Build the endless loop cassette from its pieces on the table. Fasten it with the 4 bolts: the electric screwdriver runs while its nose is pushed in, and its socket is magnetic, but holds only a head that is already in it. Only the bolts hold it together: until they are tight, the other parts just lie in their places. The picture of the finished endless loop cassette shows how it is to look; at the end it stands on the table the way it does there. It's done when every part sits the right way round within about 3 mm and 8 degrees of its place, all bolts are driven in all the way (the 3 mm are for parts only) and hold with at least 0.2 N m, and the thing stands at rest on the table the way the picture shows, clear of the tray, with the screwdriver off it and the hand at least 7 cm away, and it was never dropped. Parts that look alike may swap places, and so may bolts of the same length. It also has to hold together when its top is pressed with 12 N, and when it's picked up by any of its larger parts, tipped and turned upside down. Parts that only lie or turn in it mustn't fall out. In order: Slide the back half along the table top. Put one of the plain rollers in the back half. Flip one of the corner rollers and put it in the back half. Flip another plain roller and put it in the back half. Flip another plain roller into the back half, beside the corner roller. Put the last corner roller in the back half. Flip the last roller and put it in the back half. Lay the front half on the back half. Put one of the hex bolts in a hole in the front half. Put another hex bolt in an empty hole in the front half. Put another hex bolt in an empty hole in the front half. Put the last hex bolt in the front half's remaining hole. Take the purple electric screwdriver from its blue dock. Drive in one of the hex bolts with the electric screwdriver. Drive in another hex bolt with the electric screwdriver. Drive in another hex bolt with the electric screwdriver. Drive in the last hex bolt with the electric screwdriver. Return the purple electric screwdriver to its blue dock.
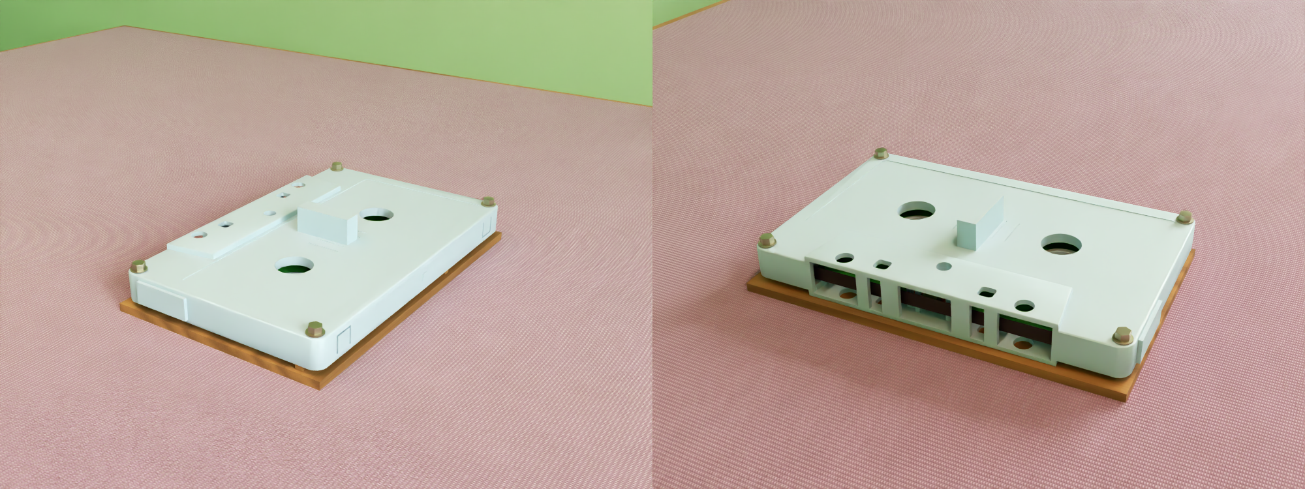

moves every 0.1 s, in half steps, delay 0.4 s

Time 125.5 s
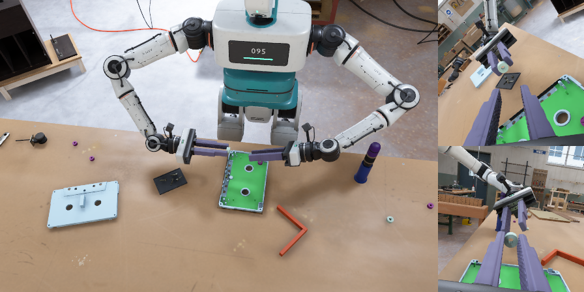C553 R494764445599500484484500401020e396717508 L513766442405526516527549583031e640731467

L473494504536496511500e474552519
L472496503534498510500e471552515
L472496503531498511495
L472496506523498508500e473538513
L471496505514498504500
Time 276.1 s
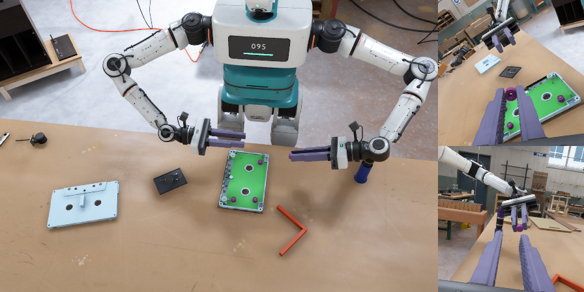C553 R509747442599500484484500401026e397714505 L543752432405525516524532592018e651713477

L427490522528498516500e465566492
L438494515520498510500e465558492
L454498509510498504500
L475500503503500502500e483522496
L491500499
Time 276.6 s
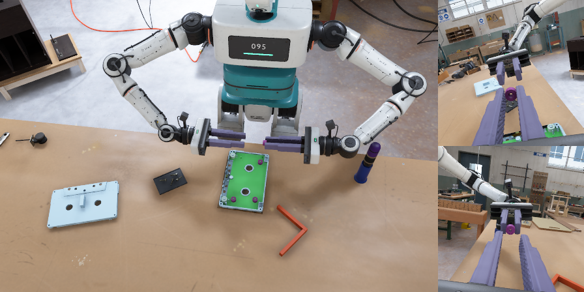C553 R509747442599500484484500401026e397714505 L522747442401504516517506598018e644729475

hold
hold
hold
hold
hold
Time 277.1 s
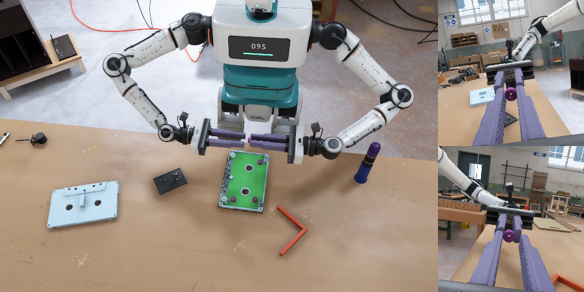C553 R509747442599500484484500401026e397714505 L513746444401500516516500599018e640735474

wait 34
R503500499
R512498500
R516498501
R516500501
R512500500
R507500500
R506500499
hold
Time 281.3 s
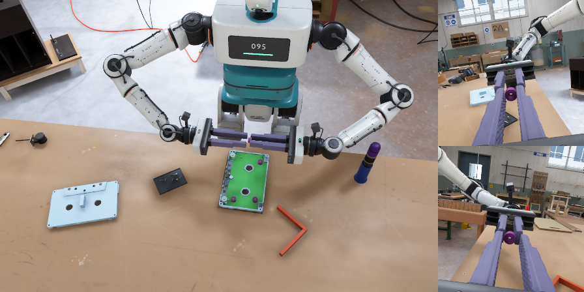C553 R511747442599500484484500401026e398714503 L513746444401500516516500599018e640735474

hold
R499502502500500500473
hold
R500500500
hold
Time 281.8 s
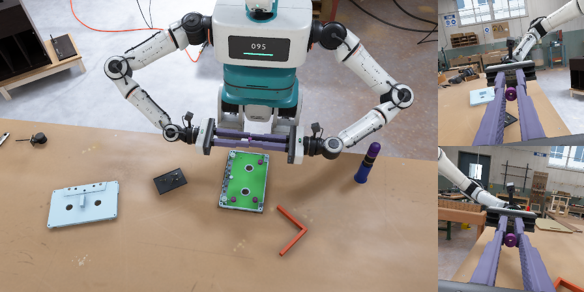C553 R513747442599500484484500401026e398715503 L513746444401500516516500599018e640735474

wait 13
L500500500500500500515
L500500500500500500510
hold
hold
hold
L500500500
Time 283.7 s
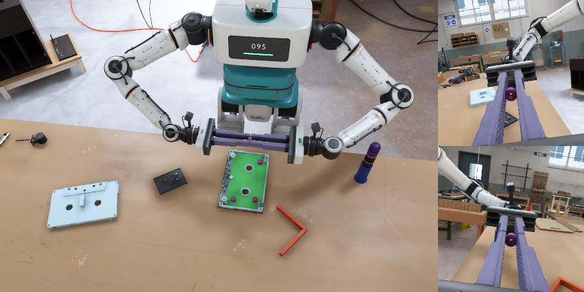C553 R513747442599500484484500401018e398715503 L513746443401500516516500599018e641735475

hold
hold
R497500501 L503500499
R490504505501500506500 L518498497e509500513
R480510509502500511500 L538494496e517500525
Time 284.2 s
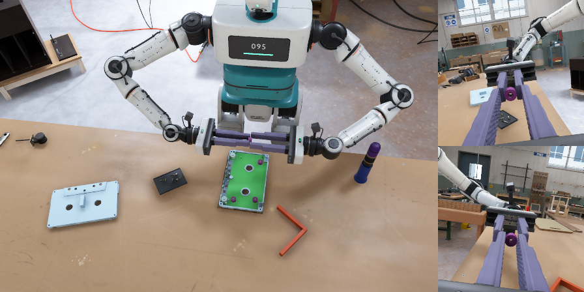C553 R513747442599500484484500401018e398715503 L513746444401500516516500599027e640735475

R485520512504500519500 L555476495e526494533
R493530515505500529500 L563454491e530490536
R499536516505500534500 L565436484e526488531
R502538515505500537500 L561426482e520490525
R502538515507498538500 L561424479e515492521
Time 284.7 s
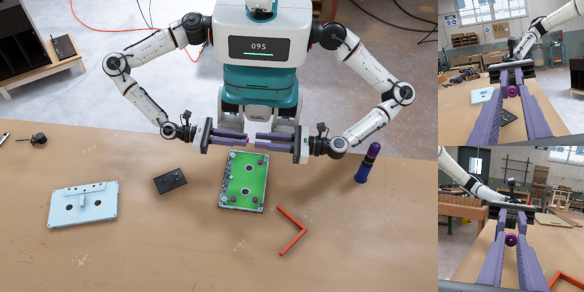C553 R510749444598508484484501401018e397711505 L521744443401500516516500599028e644734479

R502536515507498538500 L565430480e510498518
R499534516507500538500 L576460478e505510522
R499534516507500538500 L583494477e498524525
R499536516507500538500 L579516477e490534522
R498536515507500538500 L568528479e483538515
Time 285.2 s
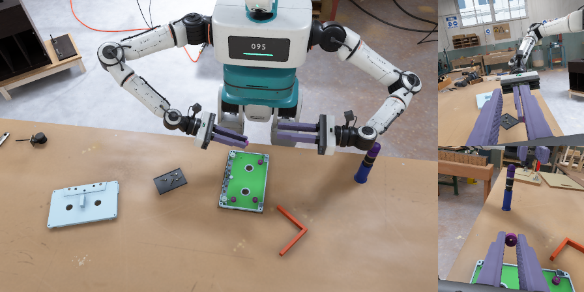C553 R510759448590540486484501401018e397696501 L538725438401500516516500599028e650731486

R494532513505500534500 L547524485e481534507
R494528513505500529500e558440466 L530516491
R496526514506500528500e549460472 L519510493
R497524512504500527500e551464473 L510506495
R497524512504500527500e558464473
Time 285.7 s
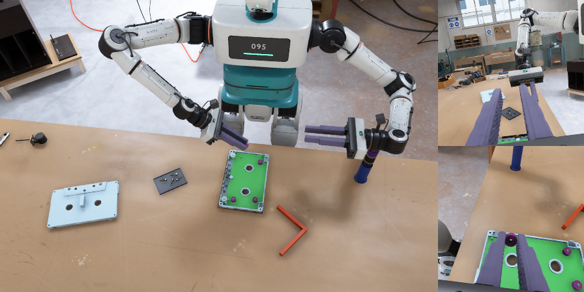C553 R509768452572568488483501401018e412671488 L558728432401500516516500599028e648739491

R498526515505502529500e570462472
R498528515506502535500e589456469
R495530516507502538500e600460469
R494530513505502537500e597472472
R492532509505500537500e582492472
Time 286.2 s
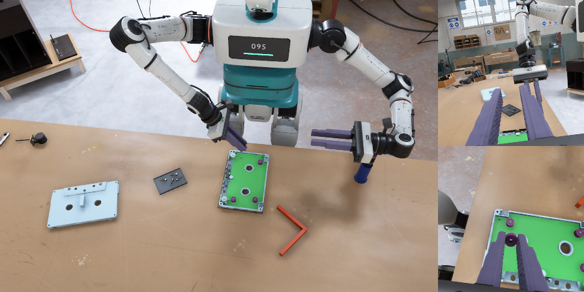C553 R508775456552585492483501401018e427661481 L560729431401500516516500599028e647739491

R491534504505500537500e567514469
R492534505506502535500e554528468
R492530505505502529500e547532471
R493528503504500524500e532534476
R496528502502500515500e514538478
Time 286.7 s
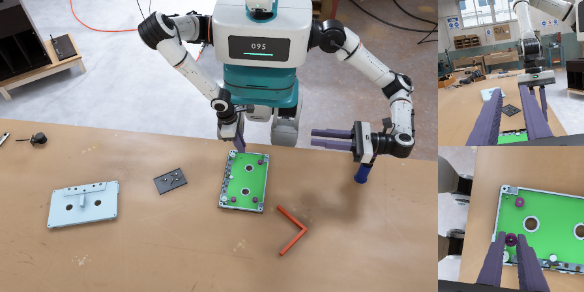C553 R506784459519598497482501402018e450657472 L560729431401500516516500599028e647739491

R499522502500500507500
hold
hold
hold
R498500499
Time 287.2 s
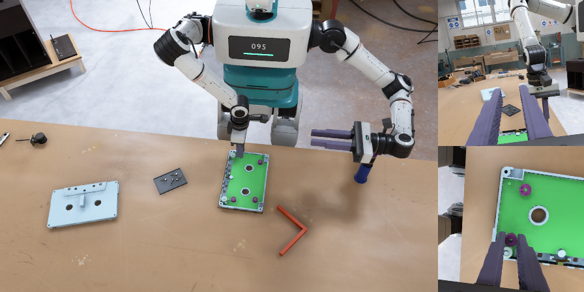C553 R504791460500600500481500402018e458666466 L560729431401500516516500599028e647739491

hold
hold
hold
hold
hold
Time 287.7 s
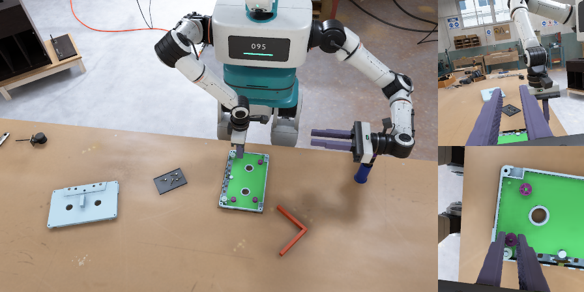C553 R504792460500600500482500402018e458666466 L560729431401500516516500599028e647739491

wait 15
Re492506497
R502504501
R503510499e492518495
R503510499
R501508498e487520494
R500508500
R499508502e487520494
R500508500
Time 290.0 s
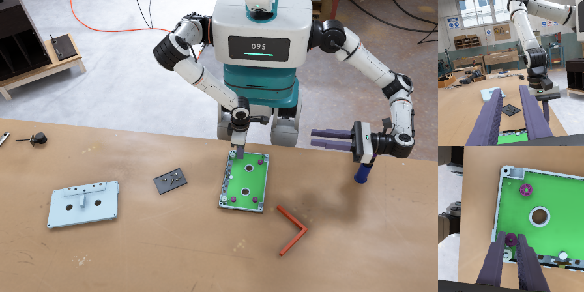C553 R505793460500600500482500402018e456669465 L560730431401500516516500599028e647739491

R500510500e487524494
R500512500
R500512500e487522494
hold
R500500500 L500500500
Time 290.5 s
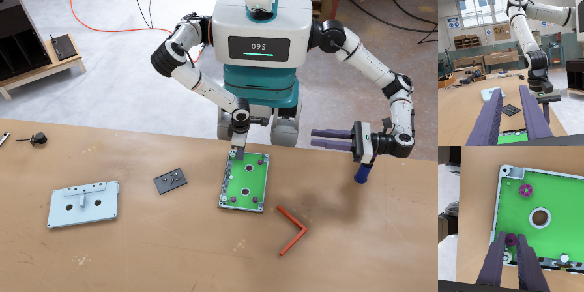C553 R505795460500600500482500402018e453674463 L560729431401500516516500599028e647739491

hold
hold
hold
hold
hold
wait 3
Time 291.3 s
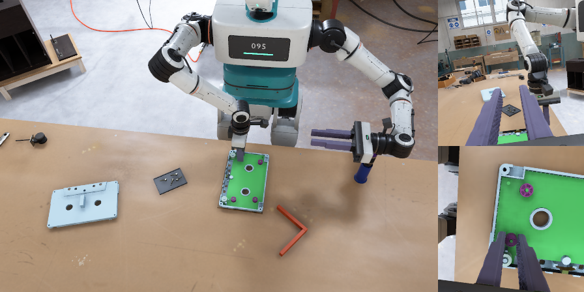C553 R505796460500600500482500402018e451677463 L560729431401500516516500599028e647739491

hold
hold
hold
hold
hold
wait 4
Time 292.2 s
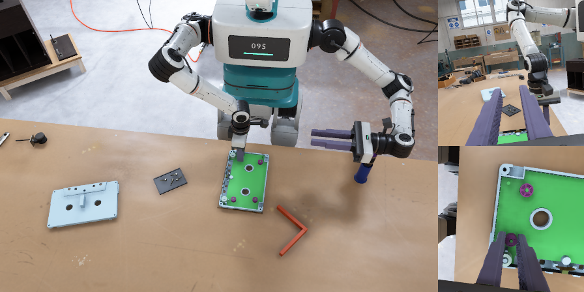C553 R505796460500600500482500402018e451677463 L560729431401500516516500599028e647739491

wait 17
R500498500
R501496498
R499496497
hold
R499502497
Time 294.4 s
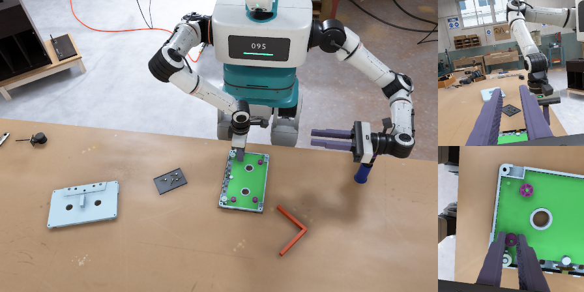C553 R505796460500600500482500402018e451677463 L560729431401500516516500599028e647739491

R499504497
R499504497500500500500
R501504498e494510498
hold
hold
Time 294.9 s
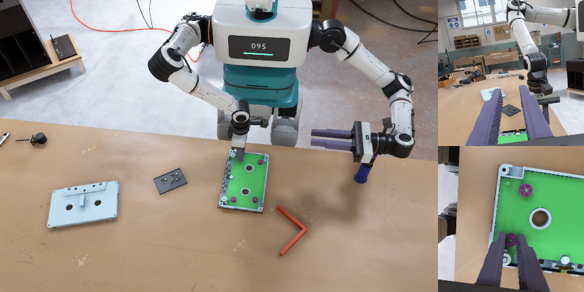C553 R505796459500600501482501402018e451677463 L560729431401500516516500599028e647739491

hold
hold
hold
hold
hold
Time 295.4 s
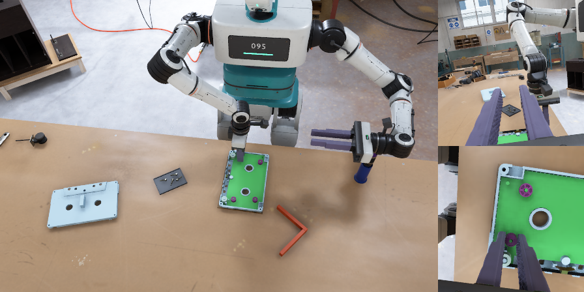C553 R505797459500600501482501402018e450678462 L560729431401500516516500599028e647739491

hold
hold
hold
hold
hold
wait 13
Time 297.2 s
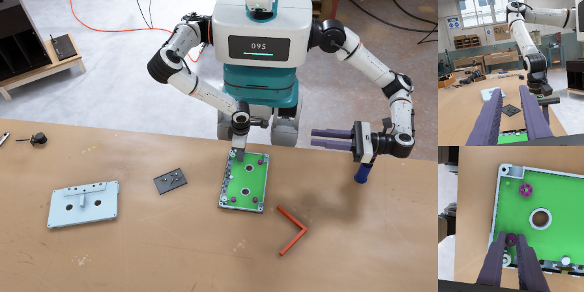C553 R505797459500600501482501402018e450678462 L560729431401500516516500599028e647739491

hold
hold
hold
hold
hold
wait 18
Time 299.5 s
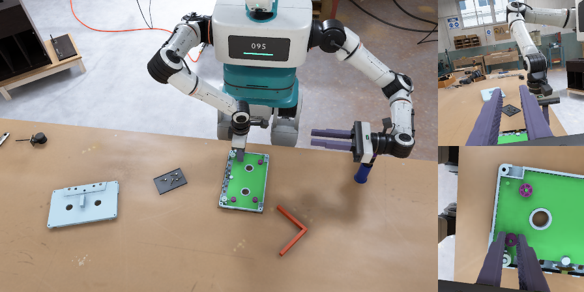C553 R505797459500600501482501402018e450678462 L560729431401500516516500599028e647739491

hold
hold
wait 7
R499502497500500500514
R499502497500500500506
hold
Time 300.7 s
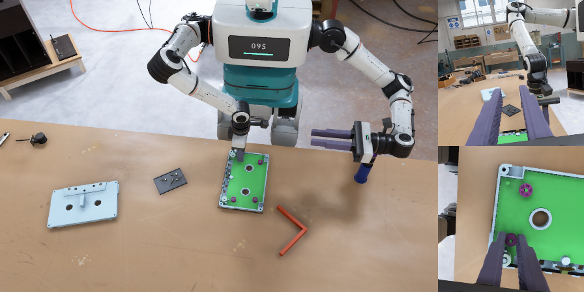C553 R505797459500600501482501402018e450678462 L560729431401500516516500599028e647739491

hold
R500502500
R500484500 L494508491498504496500
R500462500 L485518476496508491500
R491440499501498503500 L475530461494514484500
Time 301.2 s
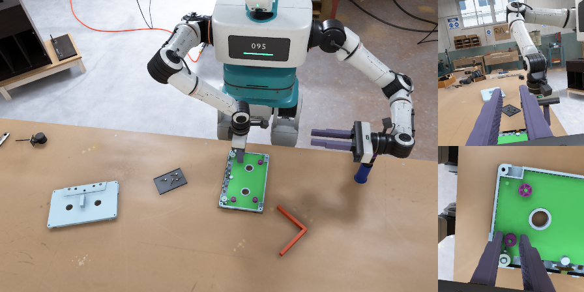C553 R505797459500600501482501402032e450678462 L560729431401500516516500599028e647739491

R479426496498496506504 L470538450490518479500
R453438489498494506500 L466542442489520476500
R423466479500494507507 L462546440490522475506
R406488473500494507500 L461550439488522474500
R402496471500496507503e418520531 L462552440488522474540
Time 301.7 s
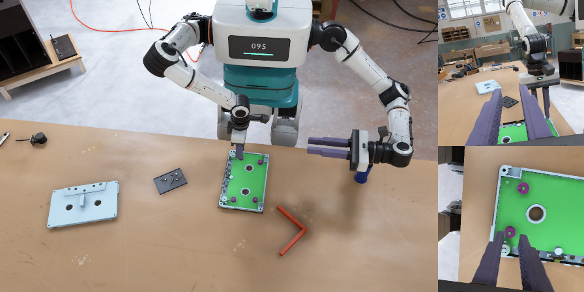C553 R503785459498600500483500401024e446670466 L556735423404511526526503596028e639740477

R403496469499496509500e412536534 L462558459488524474540
R402496468499496509503e418540540 L458564480487524475540
R402496468497496508500e424540544 L461566499489522476540
R402498468498494506504 L469562508490520479540
R403500466500494507500e444534543 L475552510492516483540
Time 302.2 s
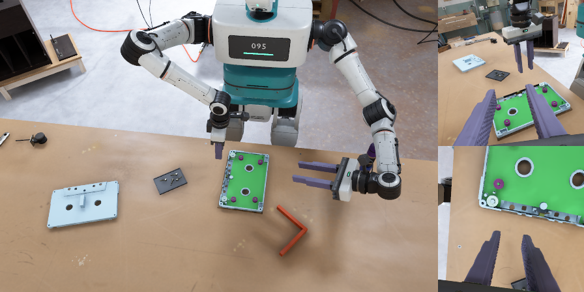C553 R479780452492600499488498401034e426671475 L546749409417535544548503588067e615731452

R403500466499496509503 L480540509494512487540
R401500470499496509500 L488522504495506492524
R402496471497496508503e461524542 L494508501
R401496472497496508500
R399498473500496507504
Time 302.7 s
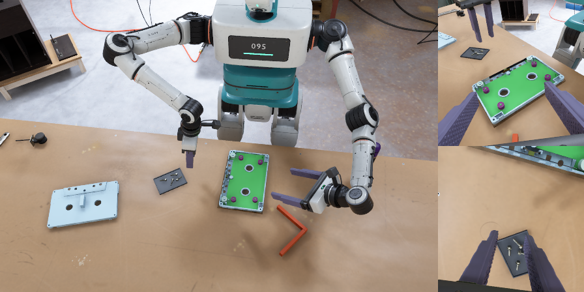C553 R452779443487599498493497400044e408681488 L537764410434552554563500577108e601728446

R401498470500494507500
R403498469499494509503
R403498469499496509500
R403500469499496509503
R401500470499496509500
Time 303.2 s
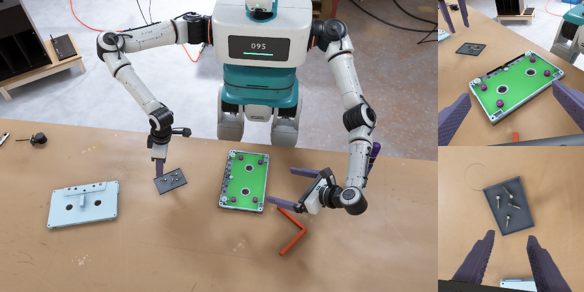C553 R425778435481598497498496400051e400685498 L537765410435553554564500577128e601728446

R400496471500496507504
R401494470498496506500
R401496470497494508503
R400498471499494509500
R399498469499496509503
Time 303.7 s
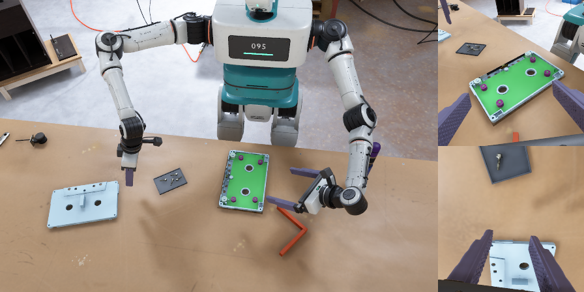C553 R398778427474597496502496400061e399688500 L537765410434553554564500577128e601728446

R400496467499496509500
R402496468499494509500
R418512472497494508500
R440534478497496508500
R465544487
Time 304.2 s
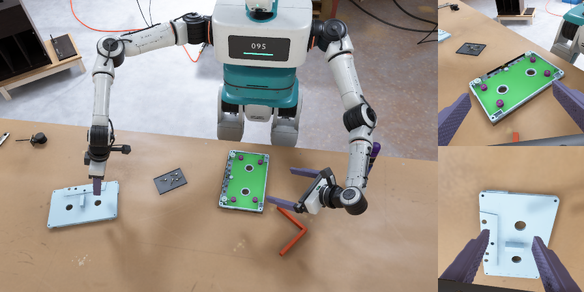C553 R370777419469595495507497400067e400691496 L537765410434553554564500577128e601728446

R487542494500498504505
R498528496
R501512498
hold
R500500500500500500497
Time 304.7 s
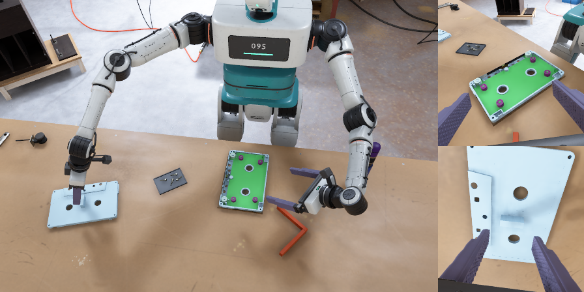C553 R356785415464593493511497401067e405699489 L537765410434553554564500577128e601728446

R500500500
hold
hold
hold
hold
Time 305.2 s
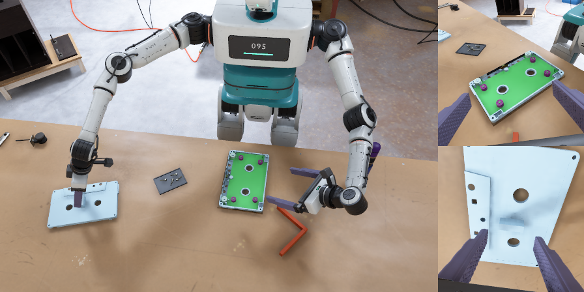C553 R356786415464593493511497401072e405700488 L537765410434553554564500577128e601728446

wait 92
R500500500500500500491
R500510500500498500500
R500524500500496500488
R500536500500496500500
R498538499500496500500
R499532502
R499524502
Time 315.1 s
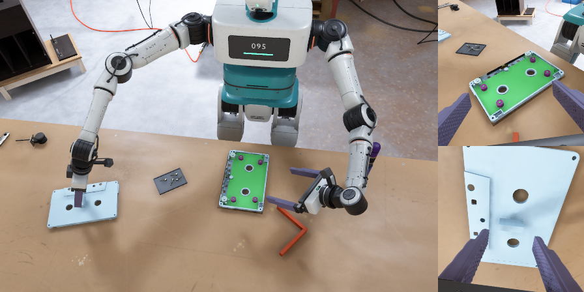C553 R356788415464593492512497401069e405701488 L537765410434553554564500577128e601728446

R500514500
R500506500
hold
R500500500500500500460
R500500500500500500460
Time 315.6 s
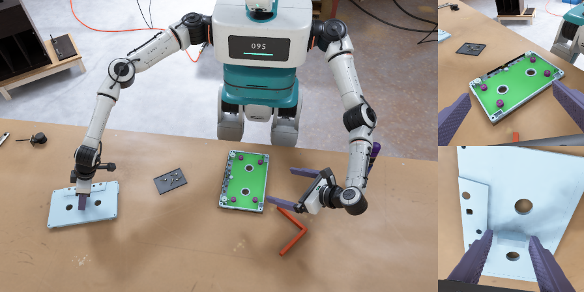C553 R356796415464593492514497401057e407706487 L537765410434553554564500577128e601728446

R500500500500500500460
hold
R500500500500500500460
R500500500500500500490
R500500500500500500490
R500500500500500500490
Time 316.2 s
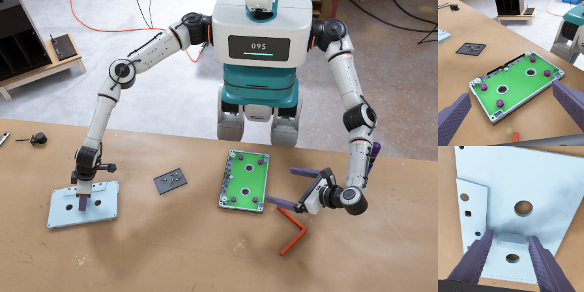C553 R356796415464593492514497401044e407706487 L537765410434553554564500577128e601728446

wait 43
R500488500500498500500
R501468498500496500500
R503442499501492498500
R506420499502486497500
R528424501502480497500
R564448508504478498500e475452539
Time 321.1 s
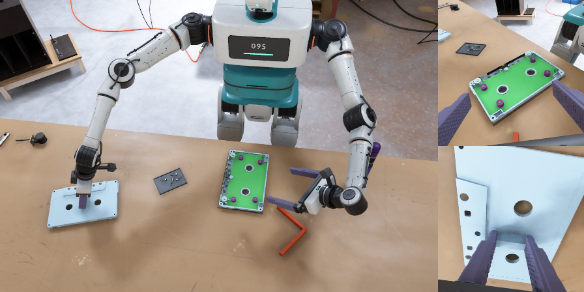C553 R356794415464593491516497401042e406704488 L537765410434553554564500577128e601728446

R591472511503478499500 Le500500500
R601488510502478497500e486474529
R603500514502478497500
R605500515502480497500
R604504519504480498500
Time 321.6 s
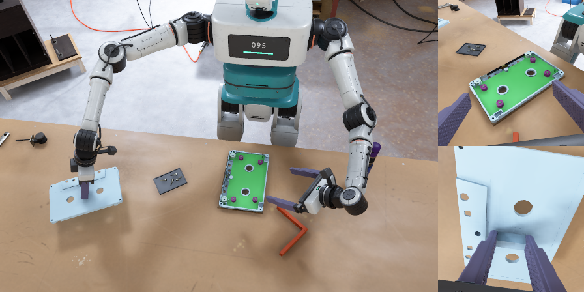C553 R368778416467594487533498406042e399693497 L537765410434553554564501577128e600727446

R602502515502478497500
R600500514502478497500 L500500500
R600498514501480498500e505488492
R603498514501480498500
R606500516501478498500
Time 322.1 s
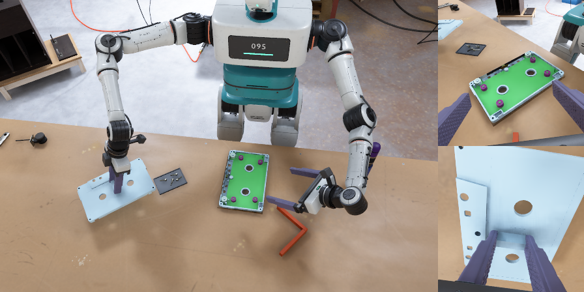C553 R397778420472594482551499414042e397689502 L537765410434553554564500577128e601728446

R606504516501478498500
R605502515500478500500e520490468
R602500515501478498500
R601498517501478498500
R601498517500478500500
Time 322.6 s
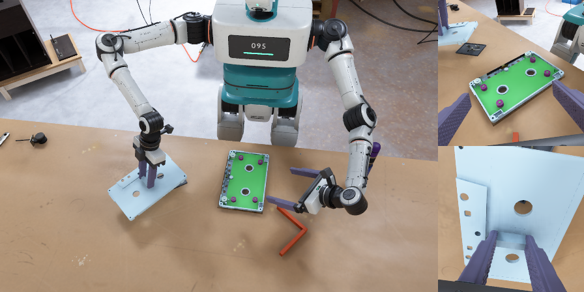C553 R425778424477595478567499426042e400687498 L537765410434553554564500577128e601727446

R605498515498480499500e539490454
R605500515500480500500
R602500515500478500500
R602500515497478501500
R600500514497478501500
